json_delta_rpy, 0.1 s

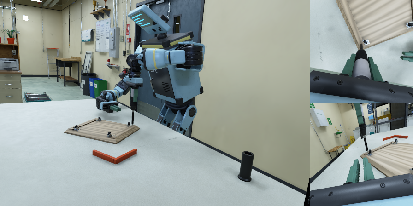R 450 91 78, -17 98 -4, 99 17 0, 12. L 444 279 181, -1 0 -100, 1 -100 0, 31. Base. Camera 1022 1359 419, -54 -81 -20, -84 54 6

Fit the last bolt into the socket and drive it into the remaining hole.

{"left": {"position": {"x": 0.4, "y": -0.3, "z": -0.4}, "grip": 0.00}}
